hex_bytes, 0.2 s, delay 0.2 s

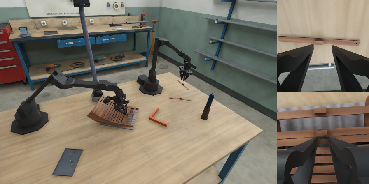R -63 700 816, 30 95 -5, -19 0 -98, 17. L 452 694 1319, 0 100 0, -37 0 93, 32. Camera 751, 2 54 84, 100 -4 0

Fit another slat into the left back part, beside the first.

8087E17E480680E7F9D1B80080080080080080085C
